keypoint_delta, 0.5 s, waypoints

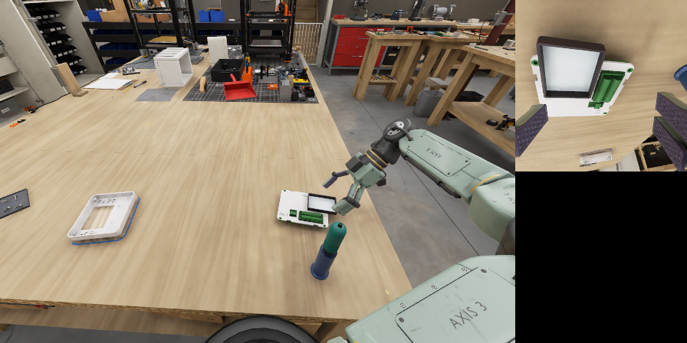R 226 477 422, -60 79 -14, 3 -16 -99, 106. Base. Camera 570, 0 66 75, 100 0 0

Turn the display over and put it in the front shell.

R458476504499508476649568529 B500500500
